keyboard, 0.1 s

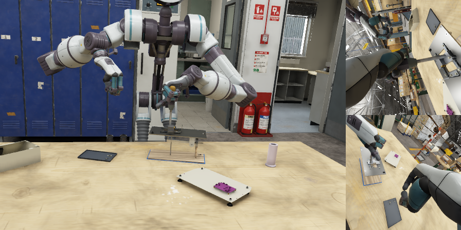R -249 258 1344, 0 100 0, 65 0 -76, 0, tips 24 46 133, 27 71 136, 9 54 92. L 30 266 1313, 19 40 -90, 96 12 25, 0, tips 85 -118 98, 31 -42 85, 7 -45 74. Base. Camera 532, 2 24 97, 100 -6 0

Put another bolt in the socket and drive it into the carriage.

L> d1 r3
